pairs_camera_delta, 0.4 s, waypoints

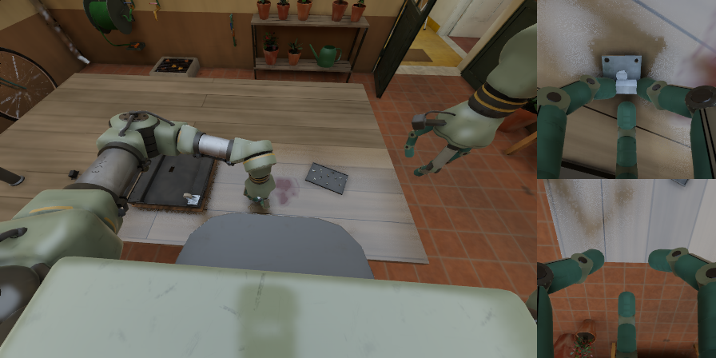R 368 -41 428, 0 53 85, 54 -71 45, 46, tips 0 -31 147, 26 16 147, -27 16 147. L -26 72 640, -1 54 84, 58 -68 44, 17, tips 0 18 145, 15 -9 145, -13 -7 144. Base. Camera 1361, 0 -53 -85

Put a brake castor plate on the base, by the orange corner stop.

R: position x=+0 y=+0 z=+0 thumb thumb_x=+0 thumb_y=+1 thumb_z=+0 index index_x=-1 index_y=+0 index_z=+0 middle middle_x=+0 middle_y=-1 middle_z=+0 | L: position x=+0 y=-17 z=-25 grip=-3 thumb thumb_x=+0 thumb_y=-2 thumb_z=-1 index index_x=-1 index_y=+1 index_z=-1 middle middle_x=+0 middle_y=+0 middle_z=+0
